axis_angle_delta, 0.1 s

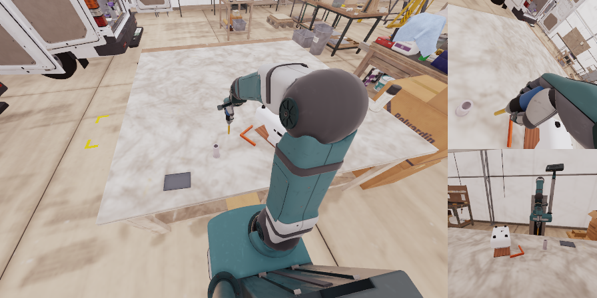R 573 34 283, -5 -6 -100, 99 12 -6, 27, tips 15 25 124, 23 69 125, 6 66 125. Base. Camera 13 161 789, 59 -10 -80, -17 -99 0

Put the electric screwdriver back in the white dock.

position: -1.2 4.4 -2.4; rotation: 0.00 0.00 1.00 4.5; gripper: 1.2; thumb: 0.2 2.9 -1.0; index: -0.2 -1.7 -0.5; middle: 0.0 -1.2 -0.5
base: 0.0 0.0 0.0
